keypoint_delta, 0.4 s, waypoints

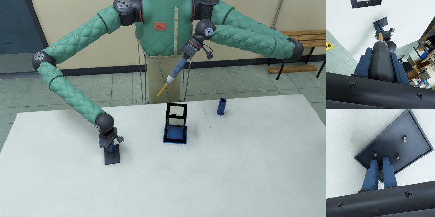R -279 1099 775, 0 100 0, -30 0 -95, 10. L 61 703 933, -56 75 -34, -17 -50 -85, 32. Base. Camera 1114, 0 72 70, 100 1 0

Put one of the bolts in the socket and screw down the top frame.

R501502500496500492501500509 L500499500503507512498493488 B500500500
